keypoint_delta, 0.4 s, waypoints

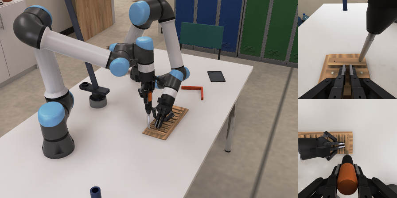R -18 807 1343, 3 100 -1, -47 0 -88, 32. L 34 973 1361, -36 64 -68, -88 1 47, 8. Camera 1013, -1 52 85, 100 2 0

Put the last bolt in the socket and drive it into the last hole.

R501490501491500484508500515 L500504500497502503505502499
